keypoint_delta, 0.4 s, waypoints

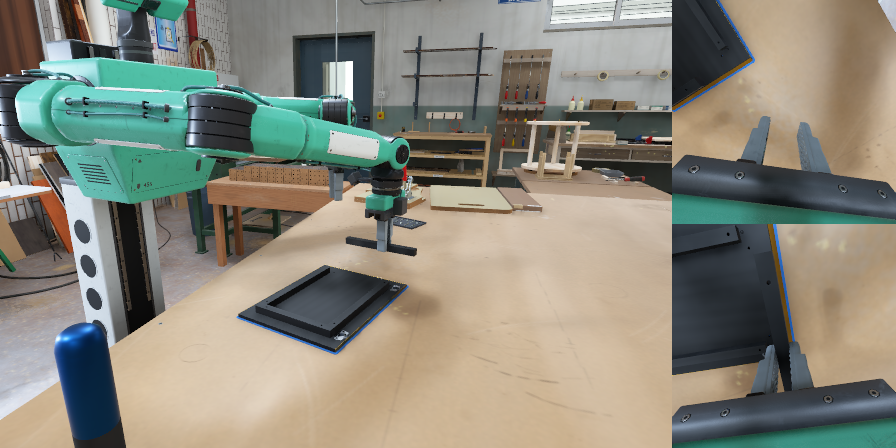R 111 297 865, 0 100 0, 53 0 85, 14. L 0 218 1047, 0 100 0, -31 0 95, 32. Base. Camera 391, 0 28 96, 100 0 0

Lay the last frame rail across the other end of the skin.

R474521501508501511494501488 L500500500 B500500500
